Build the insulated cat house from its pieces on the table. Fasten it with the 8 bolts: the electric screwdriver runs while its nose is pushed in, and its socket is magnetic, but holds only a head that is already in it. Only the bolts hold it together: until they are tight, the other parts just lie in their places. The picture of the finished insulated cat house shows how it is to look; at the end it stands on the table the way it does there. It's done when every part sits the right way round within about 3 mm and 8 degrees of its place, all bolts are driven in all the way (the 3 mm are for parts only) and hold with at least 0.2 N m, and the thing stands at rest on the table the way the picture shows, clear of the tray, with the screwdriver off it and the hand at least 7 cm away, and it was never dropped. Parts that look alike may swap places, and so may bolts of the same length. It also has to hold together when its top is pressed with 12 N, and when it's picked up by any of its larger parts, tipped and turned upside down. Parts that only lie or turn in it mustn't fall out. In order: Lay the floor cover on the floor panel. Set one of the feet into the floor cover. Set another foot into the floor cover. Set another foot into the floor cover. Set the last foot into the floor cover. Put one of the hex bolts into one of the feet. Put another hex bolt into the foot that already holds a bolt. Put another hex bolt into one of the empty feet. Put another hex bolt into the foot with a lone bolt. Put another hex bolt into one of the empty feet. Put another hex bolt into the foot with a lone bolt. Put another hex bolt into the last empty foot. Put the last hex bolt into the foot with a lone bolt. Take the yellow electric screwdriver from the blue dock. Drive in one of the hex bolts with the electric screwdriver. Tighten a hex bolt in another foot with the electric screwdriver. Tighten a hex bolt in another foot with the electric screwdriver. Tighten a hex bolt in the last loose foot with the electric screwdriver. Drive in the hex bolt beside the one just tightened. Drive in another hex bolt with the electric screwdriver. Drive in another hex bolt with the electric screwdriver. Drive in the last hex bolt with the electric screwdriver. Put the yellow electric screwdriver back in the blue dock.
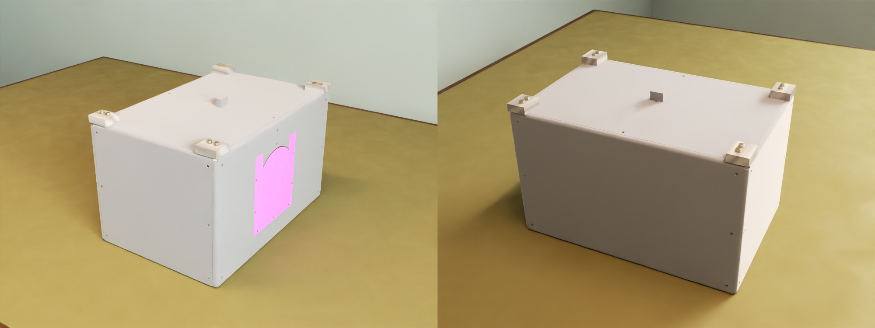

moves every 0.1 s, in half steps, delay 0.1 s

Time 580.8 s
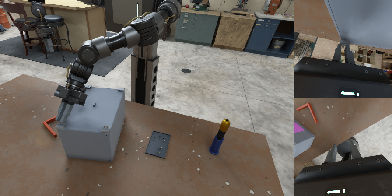C536 R357605500513597480427522564039e329524570 L421621368470570435592504461012e499549425

hold
hold
hold
hold
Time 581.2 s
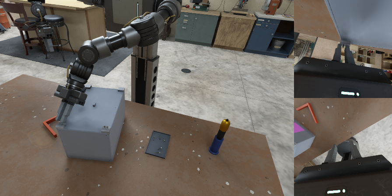C536 R357605500513597480427522564039e329524570 L421621368470570435592504461012e499549425

hold
hold
hold
hold
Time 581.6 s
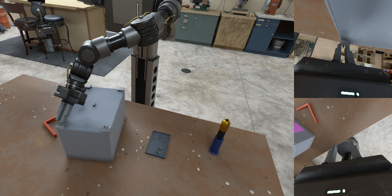C536 R357605500513597480427522564039e329524570 L421621368470570435592504461012e499549425

hold
hold
hold
hold
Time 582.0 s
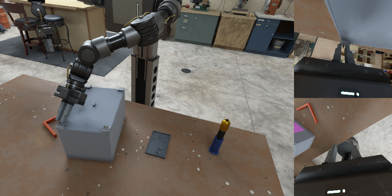C536 R357605500513597480427522564039e329524570 L421621368470570435592504461012e499549425

hold
hold
hold
hold
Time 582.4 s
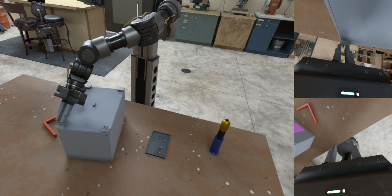C536 R357605500513597480427522564039e329524570 L421621368470570435592504461012e499549425

hold
hold
hold
hold
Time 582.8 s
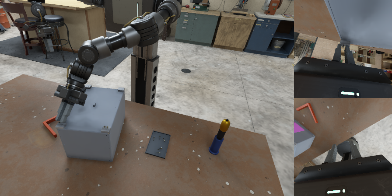C536 R357605500513597480427522564039e329524570 L421621368470570435592504461012e499549425

hold
hold
hold
hold
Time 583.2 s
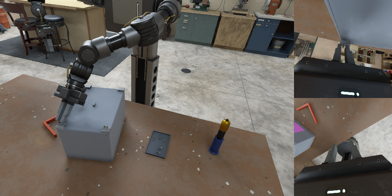C536 R357605500513597480427522564039e329524570 L421621368470570435592504461012e499549425

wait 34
L502498501
L502496501
L503492505
L507486514500500503500
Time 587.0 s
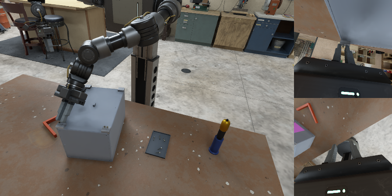C536 R357605500513597480427522564039e329524570 L421621368470570435592504461012e500548425

L516480518502496504500
L530476520506492508500
L547476518511486515500
L568480515519478524500
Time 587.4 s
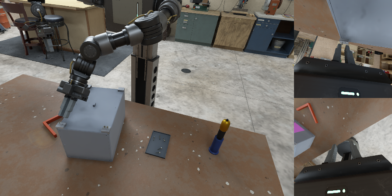C536 R357605500513597480427523564039e329524570 L425617372469570436593509465012e508546422

L586488512524470530500
L600496508529464534500
L606502505532460537500
L606504505535458537500e616510495
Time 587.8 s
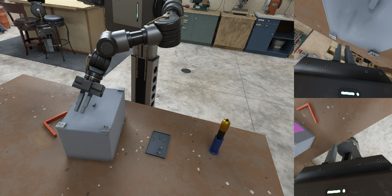C536 R357605500513597480427523564039e329524570 L443614374467574441594534489012e530548418

L607506506535458537500
L603508508534458534500
L603516505534456534500
L596526504536456532500
